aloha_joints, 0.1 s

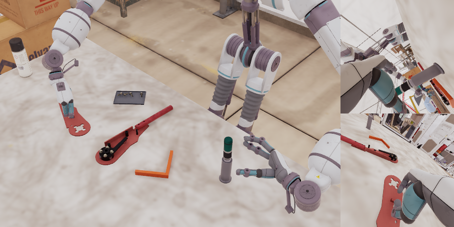R joints 74 54 -89 67 126 -43 -75, 725 -387 793, 2 4 -100, 46 89 4, 11, tips 24 36 133, 26 81 135, 9 55 92. L joints 21 58 -25 74 -29 102 -20, 494 397 916, 45 -89 4, 89 44 -5, 119, tips 21 14 152, 30 -128 154, 6 -130 155. Torso joints 546. Base. Camera 1337 900 1970, -52 -54 -66, -70 71 -3
[0.359, 1.012, -0.440, 1.292, -0.511, 1.778, -0.345, 1.00, 0.021, 0.014, 0.152, 0.030, -0.128, 0.154, 0.006, -0.130, 0.155, 1.286, 0.938, -1.549, 1.175, 2.191, -0.757, -1.304, 0.09, 0.024, 0.036, 0.133, 0.026, 0.081, 0.135, 0.009, 0.055, 0.092, 0.546, 0.000, 0.000, 0.000]

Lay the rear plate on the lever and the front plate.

[0.359, 1.011, -0.440, 1.291, -0.511, 1.778, -0.345, 1.00, 0.021, 0.014, 0.152, 0.030, -0.130, 0.154, 0.006, -0.130, 0.154, 1.274, 0.929, -1.547, 1.160, 2.190, -0.757, -1.310, 0.10, 0.024, 0.036, 0.133, 0.025, 0.080, 0.135, 0.009, 0.055, 0.093, 0.546, 0.000, 0.000, 0.000]
